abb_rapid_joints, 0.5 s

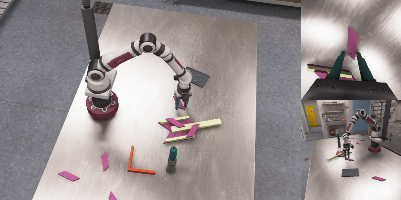R joints -10 47 99 -10 39 60, 413 73 12, 0 0 -100, 87 50 0, 39. Camera 445 -1022 1514, -11 59 -80, 98 19 1
MoveAbsJ [-9.9,47.1,99.5,-9.9,38.9,60.0], vmax, fine, tool0;
g_MoveTo 38.6;

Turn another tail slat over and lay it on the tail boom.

MoveAbsJ [-12.1,46.1,101.1,-9.8,38.2,62.4], vmax, fine, tool0;
